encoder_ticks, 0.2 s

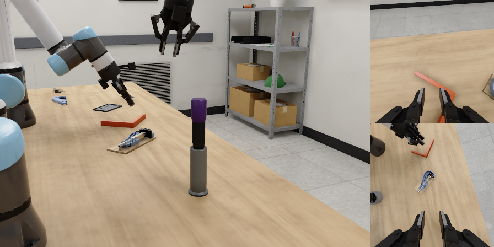R joints 13 4 91 91 74 -64, 500 -108 1078, -13 26 -96, 96 -21 -19, 28. L joints 1 0 149 180 87 -5, 467 263 856, 51 -7 -86, -13 -99 1, 28. Camera 148 -1066 1163, 37 89 -29, 92 -38 0
2201,2089,3086,3083,2887,1325,28,2064,2052,3746,4098,3036,1993,28

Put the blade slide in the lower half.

2229,2136,3061,3106,2816,1392,28,1954,2019,3753,4049,2988,1894,28
